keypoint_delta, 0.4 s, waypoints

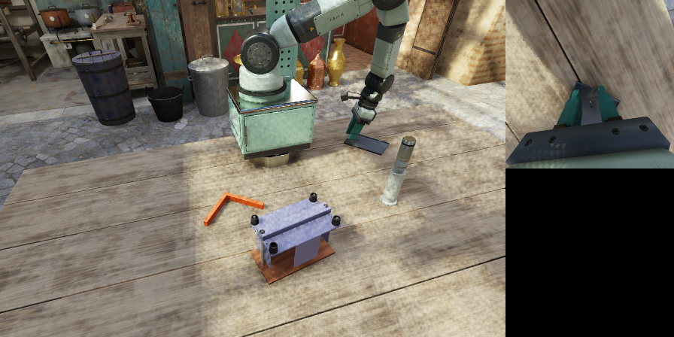R 376 586 991, -26 97 1, 4 0 100, 32. Camera 618, -2 60 80, 100 3 0

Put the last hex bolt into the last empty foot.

R501502499501501520500501478
